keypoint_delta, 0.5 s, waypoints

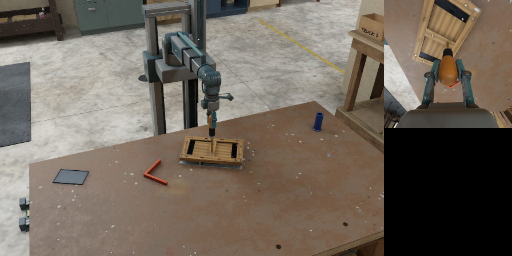R 75 984 1484, 1 100 -1, 34 -1 -94, 34. Base. Camera 1209, -1 56 83, 100 2 0

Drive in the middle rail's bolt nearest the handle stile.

R501500494510499469486500533 B500500500
